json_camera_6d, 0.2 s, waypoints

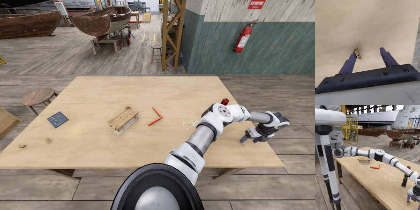R 588 231 677, 0 70 72, 100 2 -3, 72. Base. Head 0 46. Camera 680, 0 -69 -72
{"arm": {"position": [0.588, 0.231, 0.677], "rotation": [0.031, -0.717, 0.697, 1.000, 0.019, -0.025], "gripper": 0.072}, "base": [0.000, 0.000, 0.000], "head": [-0.001, 0.804]}

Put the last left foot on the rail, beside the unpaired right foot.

{"arm": {"position": [0.589, 0.229, 0.676], "rotation": [0.031, -0.717, 0.696, 0.999, 0.018, -0.026], "gripper": 0.072}, "base": [0.000, 0.000, 0.000], "head": [-0.002, 0.805]}
